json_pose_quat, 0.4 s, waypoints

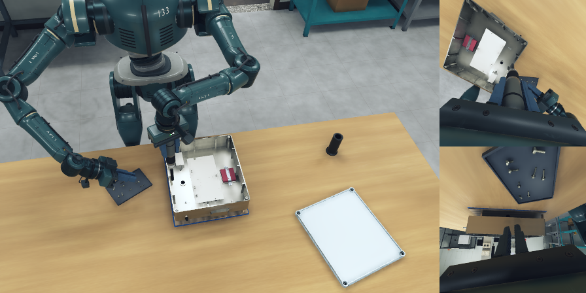R 448 -119 861, -3 80 -60, -96 -19 -21, 9. L 506 21 1058, 0 -1 -100, 35 -94 1, 30. Base. Camera 1213 -8 1978, -60 16 -79, 20 98 4
{"right": {"position": [0.448, -0.119, 0.861], "rotation": [0.351, -0.720, 0.529, 0.279], "gripper": 0.009}, "left": {"position": [0.506, 0.021, 1.058], "rotation": [0.006, 0.984, 0.178, 0.001], "gripper": 0.030}, "base": [0.000, 0.000, 0.000]}

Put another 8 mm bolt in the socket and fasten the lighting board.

{"right": {"position": [0.442, -0.135, 0.837], "rotation": [0.123, -0.830, 0.523, 0.148], "gripper": 0.010}, "left": {"position": [0.534, 0.106, 1.052], "rotation": [0.001, 0.997, -0.082, 0.001], "gripper": 0.000}}
